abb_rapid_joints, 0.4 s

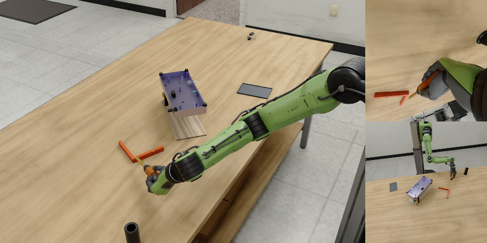R joints 4 46 90 -85 -57, 396 -610 70, -25 -94 -23, 54 6 -84, 20, tips 15 30 124, 23 63 125, 6 67 125, -10 43 56. Torso joints 663. Base. Camera 964 127 937, -57 -59 -58, -70 71 -4
MoveAbsJ [3.8,46.1,89.6,-84.8,-56.7], vmax, fine, tool0;
g_MoveTo 19.8;
Set_thumb [14.9,29.9,124.1];
Set_index [23.3,62.6,124.8];
Set_middle [5.9,66.6,125.0];
Set_ring [-10.0,42.9,55.9];
Set_torso [663.3];
Set_base [0.0,0.0,0.0];

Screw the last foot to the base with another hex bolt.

MoveAbsJ [9.5,48.1,92.7,-95.1,-58.7], vmax, fine, tool0;
g_MoveTo 4.8;
Set_thumb [15.8,57.9,113.1];
Set_index [21.2,51.1,120.7];
Set_middle [5.5,48.9,117.7];
Set_base [-0.2,0.0,0.0];
